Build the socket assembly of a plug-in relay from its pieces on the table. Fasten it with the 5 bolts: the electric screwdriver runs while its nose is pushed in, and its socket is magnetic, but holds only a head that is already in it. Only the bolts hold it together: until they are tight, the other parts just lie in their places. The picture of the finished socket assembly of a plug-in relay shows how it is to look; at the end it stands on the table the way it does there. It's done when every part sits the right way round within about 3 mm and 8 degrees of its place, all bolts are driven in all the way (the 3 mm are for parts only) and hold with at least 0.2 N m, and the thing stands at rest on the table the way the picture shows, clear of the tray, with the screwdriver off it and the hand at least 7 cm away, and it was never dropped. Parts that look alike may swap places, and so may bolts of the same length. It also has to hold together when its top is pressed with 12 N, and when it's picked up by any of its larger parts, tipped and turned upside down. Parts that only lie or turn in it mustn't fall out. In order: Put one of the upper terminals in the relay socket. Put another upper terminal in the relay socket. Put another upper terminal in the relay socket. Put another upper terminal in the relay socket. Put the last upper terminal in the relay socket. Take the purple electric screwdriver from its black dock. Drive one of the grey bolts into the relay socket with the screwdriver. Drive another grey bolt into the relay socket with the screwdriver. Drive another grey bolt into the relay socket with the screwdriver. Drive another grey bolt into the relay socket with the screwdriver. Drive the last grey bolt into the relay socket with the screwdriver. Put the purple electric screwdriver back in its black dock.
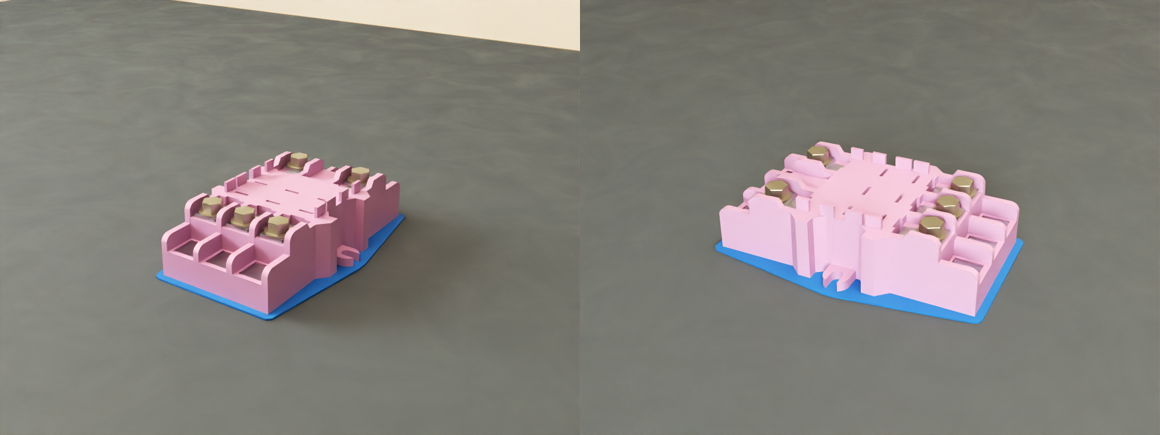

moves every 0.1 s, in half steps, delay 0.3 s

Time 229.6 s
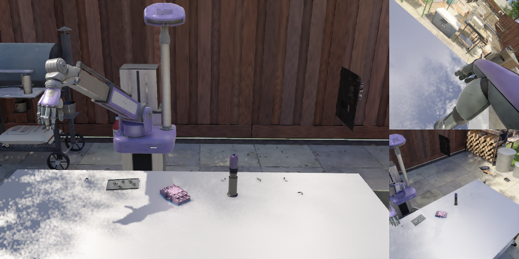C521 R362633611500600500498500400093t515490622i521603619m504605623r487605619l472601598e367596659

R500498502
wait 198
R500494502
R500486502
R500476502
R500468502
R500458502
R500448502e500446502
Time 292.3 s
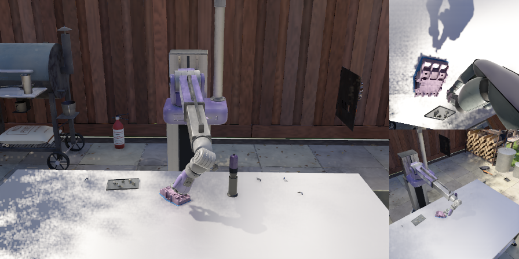C521 R481700608450535579476582448000t516542621i517554620m507533573r492529566l483531559e507654607

R497524508500502502500
R497524508
R497522508500500502500
R499520508500500502500
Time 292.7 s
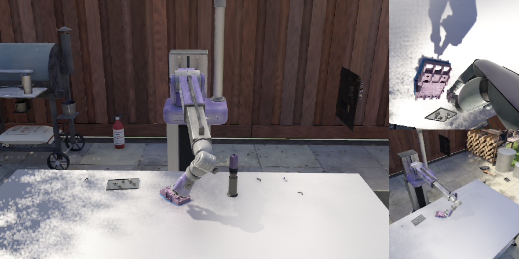C521 R481704610450535579475582448000t516542621i517554620m507533573r492529566l483531559e507657608

R499516506
R499510504
R497508504502500502500
R497506504505500505500
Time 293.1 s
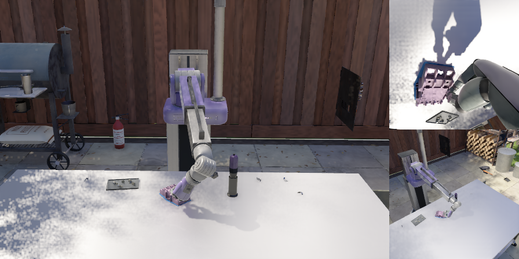C521 R481709611450534580474582449000t516542621i517554620m507533573r492529566l483531559e507662608

R497506504507500505500
R497506504506500503500
R497506504506500501500
R498504502506498499500
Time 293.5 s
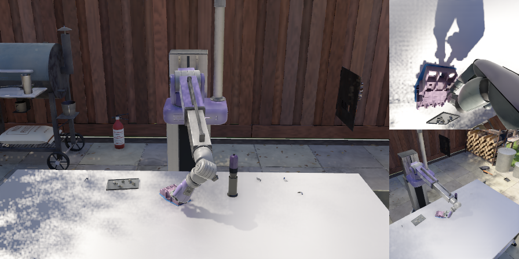C521 R481711611449532580472582450000t516542621i517554620m507533573r492529566l483531559e508665608

R500502502509496493500
R500500502512492486500t501507497
R500500502514490478500
R498498502515490472500
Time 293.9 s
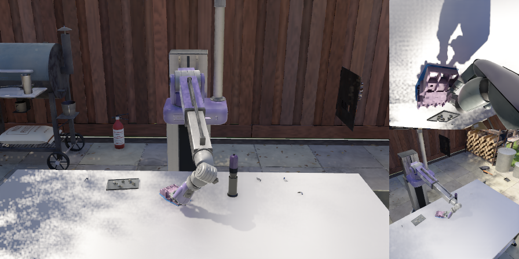C521 R481713612449527581471584454000t516542621i517554620m507533573r492529566l483531559e508667607

R498498502513490470500i501496499
R496498501511488467500i501495499
R496500501509488469500
R496500501507490471500t501506498
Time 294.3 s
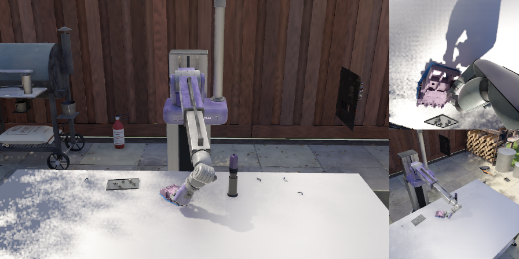C521 R481713612447527581486591461000t516543621i517554620m507533573r492529566l483531559e505667605

R496500501505494481500
R496500501t500507497
R496500501
Ri500497499
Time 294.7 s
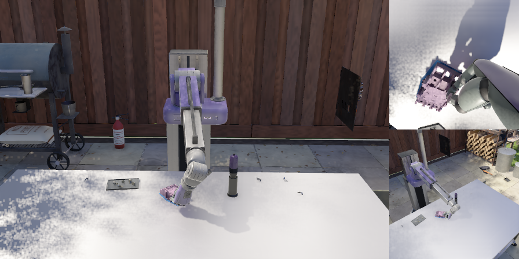C521 R481713612447532578508594467000t517542621i518553620m507533573r492529566l483531559e500664604

hold
hold
Rt499508497
hold
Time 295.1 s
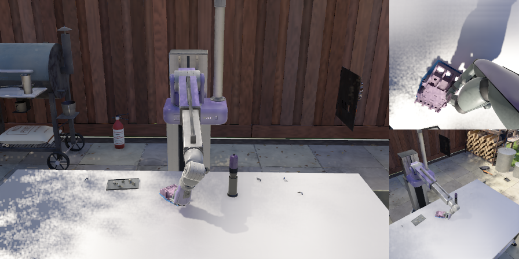C521 R480713611447533578512594468000t517541621i518553620m507533573r492529566l483531559e498664604

hold
hold
hold
hold
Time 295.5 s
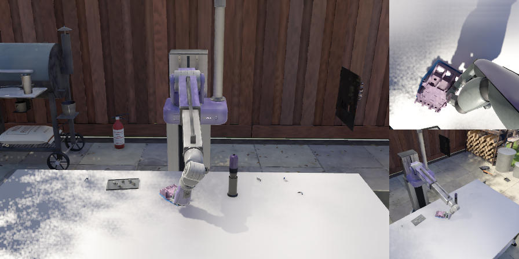C521 R480713611447533578512594468000t516541621i517553620m507533573r492529566l483531559e498664603

R495498503
hold
R493498503
R495496503
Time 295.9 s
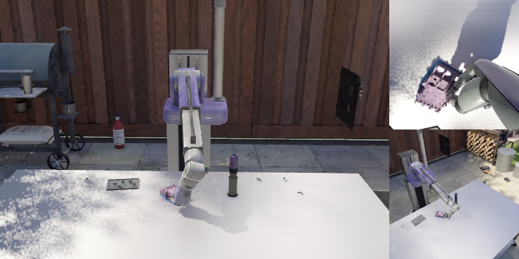C521 R480713611447533578512594468000t516541621i517553620m507533573r492529566l483531559e498664603

R495494503
R497490504
R500488502
R500488502i501496499
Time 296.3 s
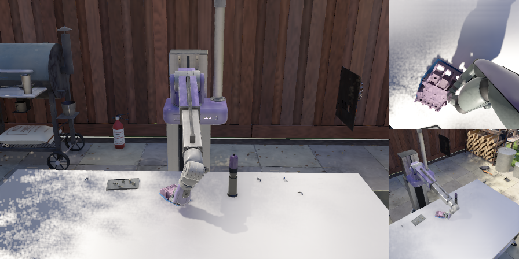C521 R480713612447534578512594468000t515542621i517553620m507533573r492529566l483531559e498664604

R500490500
R500492502
R500496502t502507498
hold
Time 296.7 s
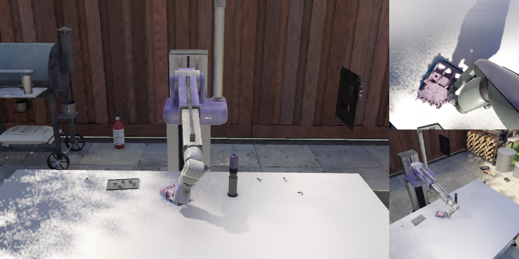C521 R480711612447533578512594468000t515543621i517553620m507533573r492529566l483531559e498662604

hold
hold
hold
hold
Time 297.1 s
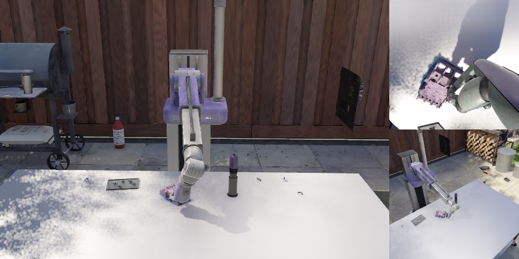C521 R480711612447533578512594468000t515543621i518553620m507533573r492529566l483531559e498662604

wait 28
R498496502498500502500
R498490502493504505500
R498482500486508512500
R498474500480514521500
R496468499475518528500
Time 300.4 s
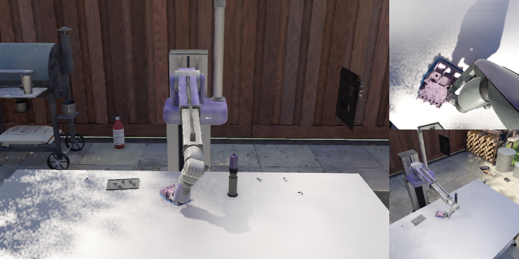C521 R480711612447534578512594468000t516543621i518553620m507533573r492529566l483531559e498662604

R496466497475518530500
R499468496477516529500
R500478498484512522500
R500486500492508515500
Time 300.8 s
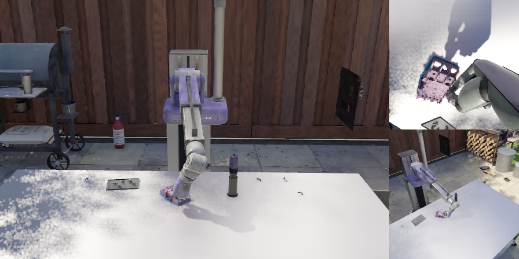C521 R479706611450537578496590456000t516543621i518553620m507533573r492529566l483531559e500657607

hold
hold
hold
hold
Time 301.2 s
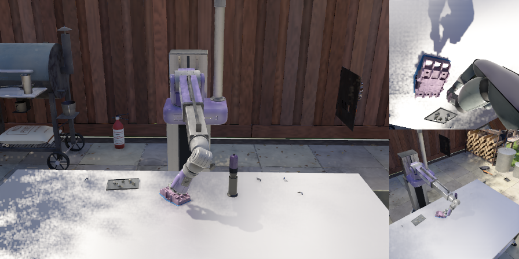C521 R480702611451538578478582447000t516543621i518553620m507533573r492529566l483531559e504654610

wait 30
R498500502
R500510502500502502500
R502522502502504502500
R502528502502506502500
R502528502502506502500
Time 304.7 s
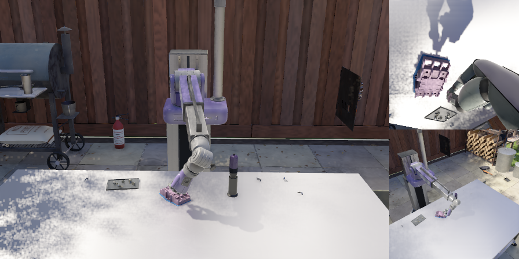C521 R480702610451538579477581447000t516543621i518553620m507533573r492529566l483531559e505654609

R501528504502506502500
R503526507
R501518504500502500500
R500510502500502500500
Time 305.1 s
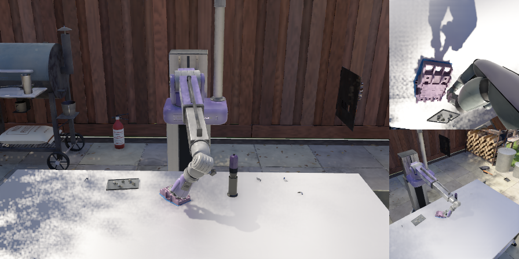C521 R480707611453536581474582449000t516543621i518553620m507533573r492529566l483531559e505659608

R500506502504502503500
R499506504505500505500
R497506504505500505500
R497506504506500503500
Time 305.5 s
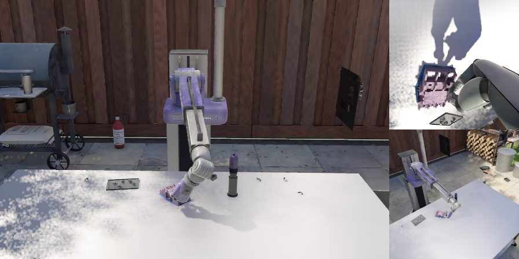C521 R481711611454535582472582450000t516543621i518553620m507533573r492529566l483531559e505663607

R498504502506498499500
R500504502509496495500
R500502502512494490500
R500500502513492484500
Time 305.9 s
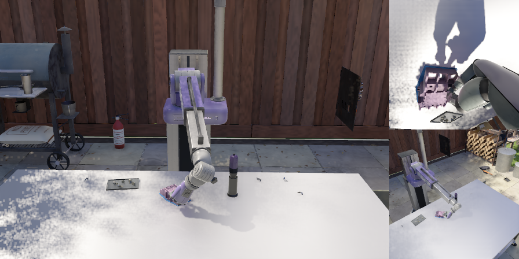C521 R481713612454530583469583453000t516543621i518553620m507533573r492529566l483531559e506666606

R498498502514490478500
R496498501513490472500t501507497
R496498501511488467500
R498498502511488467500
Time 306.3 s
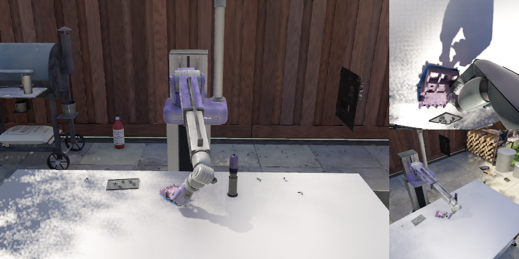C521 R481713612452527584477588459000t516542621i518553620m507533573r492529566l483531559e505667604

R498498502509488471500
R496498501506490477500
R496498501502494486500
hold
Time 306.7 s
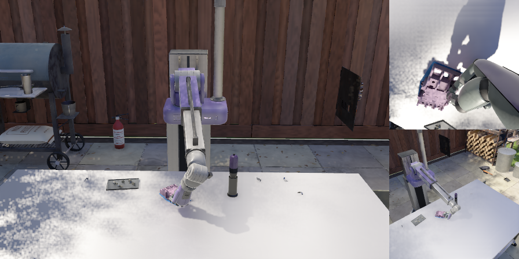C521 R480713611451530582499594466000t516543621i518553620m507533573r492529566l483531559e500666603

hold
hold
hold
hold
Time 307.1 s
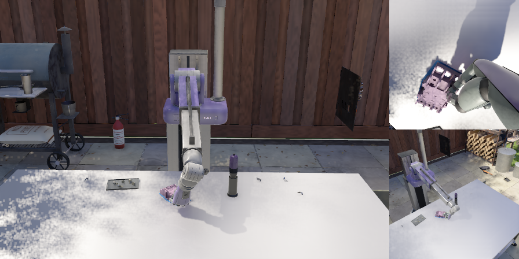C521 R480714611450533580511594468000t516543621i518553620m507533573r492529566l483531559e497665602

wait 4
R498498502498500498500
R500498502489496492500
R500496502480494487500
R499494504473496480500
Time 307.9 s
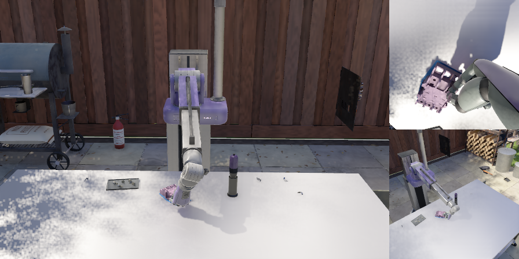C521 R480714611450533580511594468000t516543621i518553620m507533573r492529566l483531559e497665602

R500494502470498475500
R500492500468500475500
R498494500470500475500i500497499
R498494502470500473500
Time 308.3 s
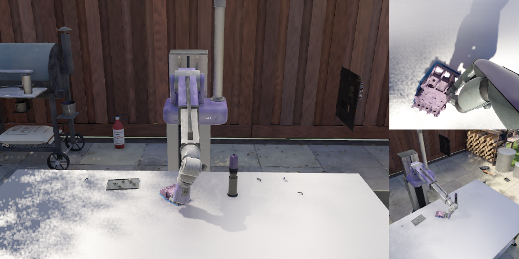C521 R480714611452546575519589458000t516542621i518553620m507533573r492529566l483531559e495660608

R498494502470500473500t501505498i500498499
R497494504470500475500t500502499i500499500r500500499l501500500
R499496504470500475500t500501500i500501500r500500499l500500499
R500496502470500475500t500500499r499500500l500500501
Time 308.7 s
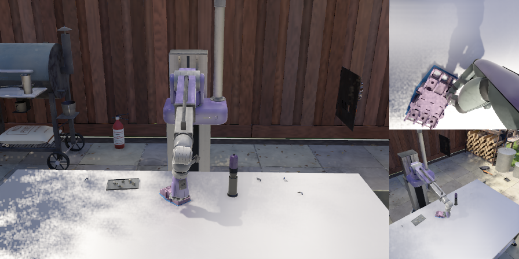C521 R481714611462568562535573441000t516541622i517553620m507533573r492529566l483531559e487654619

R500498500473500478500t500501499r499500500l500500501
R500502500482500485500r500501500
R500504500491500493500t500498500i500503501m500500502r500500501l500500501
R500504500t500494500i499507501m500501507r500500503l500500505
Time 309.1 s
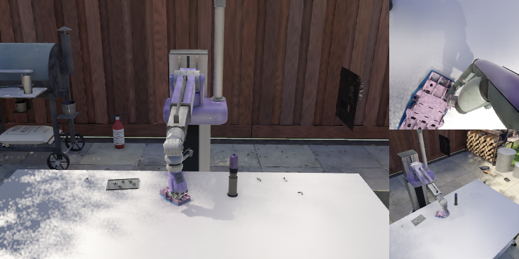C521 R481713610475585546546552428000t515539622i517554621m507533573r492529566l483531558e479651630

R500498500t500497501i499503501m500502510r500500503l500500504
R500484500t500496501i499504501m500503509r500500503l500500506
R496470499t500494501i499505501m500502507r500501503l500500505
R490464498t500495500m500502504r499501503l500501505
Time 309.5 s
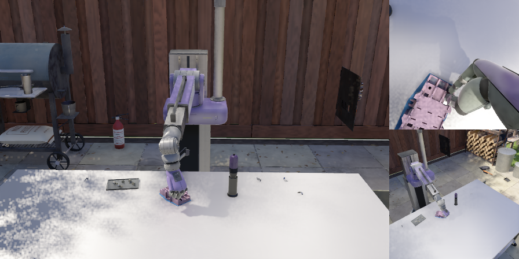C521 R481714610481590538549542424000t515538621i517557621m507533575r492529568l482531560e476652634

R488470498r499501503l501501504
R490480496r499501503l500501502
Rm500500501r500501503l500501502
Rl500501502
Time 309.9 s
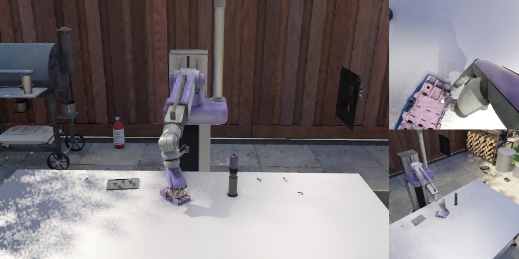C521 R481710609481590538549542424002t515532622i516563622m507536585r492530573l482531566e476648634

Rr500500502l501501502
hold
Rl500500501
Rl500500501
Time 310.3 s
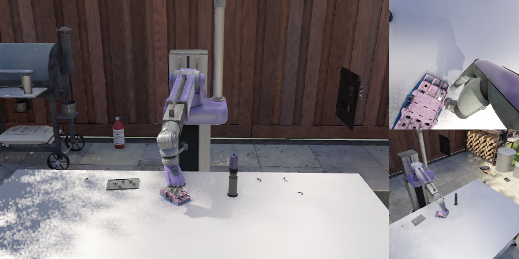C521 R480708609481590538549542424004t515531622i516564622m507536587r491531578l482532570e475646633

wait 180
R502494502
R505484505500496500500
R515464508498490500500
R530440513498482498500
R544420517496474497500
R557408523496468497500
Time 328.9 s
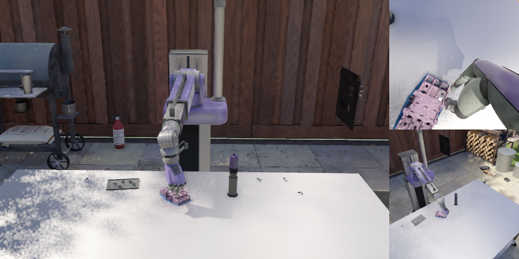C521 R481706609481590538550542425004t515531622i516564622m507536587r491531578l482532570e475645633

R565402526496462497500
R570404529497458495500
R574408534493456495500
R579418541487454494500
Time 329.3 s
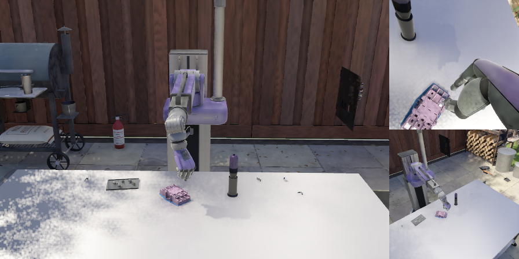C521 R490690612475592531564540434004t515531622i516564622m507536587r491531578l482532570e482633637

R582426543481452495500
R586436546475450494500
R592446547471448493500
R596458548471446493500
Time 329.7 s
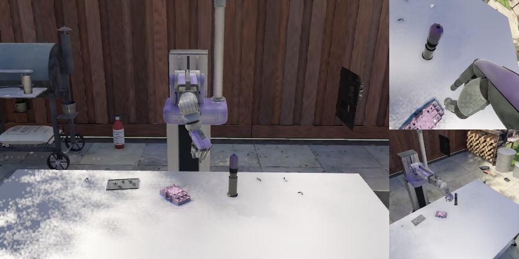C521 R505672619470594515583534455004t515531622i516564622m507536587r491531578l482532570e493619644

R598470546475444494500
R598482546481440495500
R600492546486436498500
R602498547492436499500
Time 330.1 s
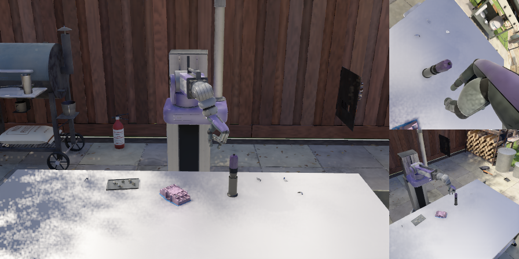C521 R524662627473595486595525482004t515531622i516564622m507536587r491531578l482532570e505611658

R604502549498434502500
R602508548506430503500
R600516546513426506500
R601522542524420512500
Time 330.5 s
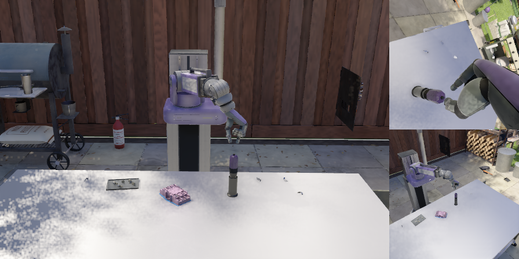C521 R545661635484593467594524522004t515531622i516564622m507536587r491531578l482532570e518610665

R601526540530418515500
R599532538532420515500
R595542537529426511500
R591552539519434507500
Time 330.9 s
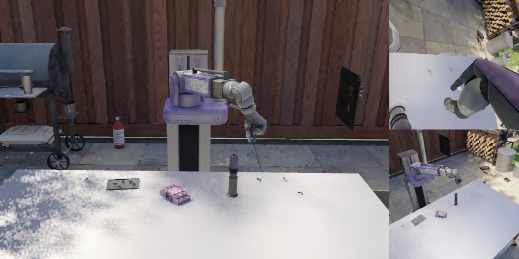C521 R566664644494596472568525569004t515531622i516564622m507536587r491531578l482532570e538611661

R585564536512442502500
R580574533510446500500
R573582526510450500500
R568586521510454502500
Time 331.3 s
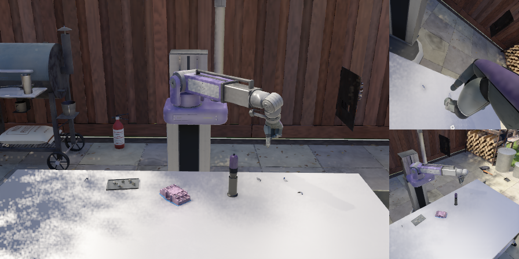C521 R585673652497599485525516596004t515531622i516564622m507536587r491531578l482532570e565619653

R562588520508458501500
R557590521506462501500
R549590522504466499500
R540582518504474499500
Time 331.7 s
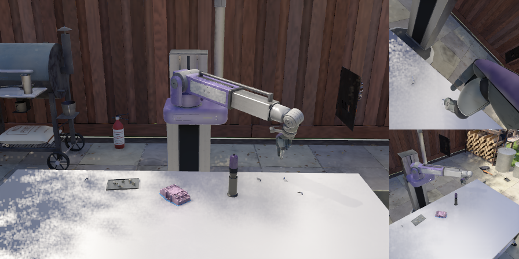C521 R600691658500600491490509599004t515531622i516564622m507536587r491531578l482532570e587634653

R528564515502480498500
R519544509
R508522503500496500500
hold
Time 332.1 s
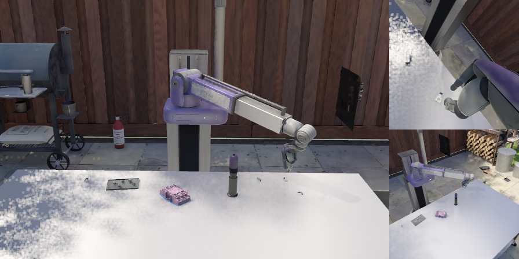C521 R610709662501600495469505595004t515531622i516564622m507536587r491531578l482532570e602651655

hold
hold
R500498502
hold
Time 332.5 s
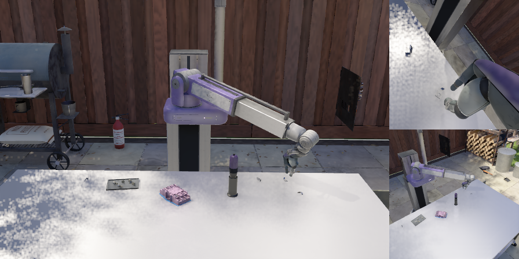C521 R612713662501600495466505594004t515531622i516564622m507536587r491531578l482532570e606657656

hold
R498498500
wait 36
R498498498500504500500t500504500i500497499
R500498490500514500500t500504499i500496499m500500499r500500499
R503498478500530498500t501508498i501492499m500499497r500499496l501500498
R506498464500546498500t501510496i501490498m500498496l502499496
R507498453500558500500m500498496r500499496
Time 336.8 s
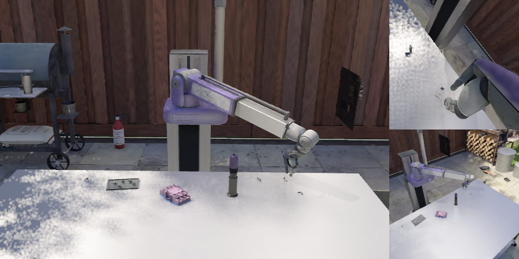C521 R612713662501600495466505594003t515532622i516563622m507536587r491531578l482532570e606657656

R508496447500564500500t499496502i499504501m500501502r500501502l500501502
R511496445500566498500t499494503r500501503l500501502
R509496445500570498500l500501502
R509496445500570498500l500501502
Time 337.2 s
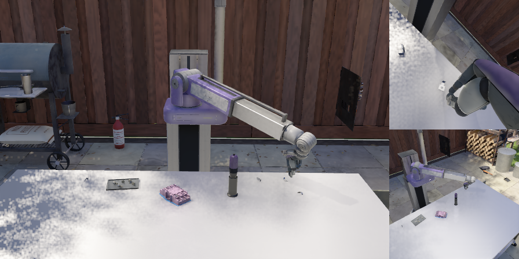C521 R613713656500600495495505600000t516541619i517554620m507535583r491531575l483531567e601657648

R508494449500568498500
R508494449500568498500l500500502
R508494449500568498500
R506496450500564498500
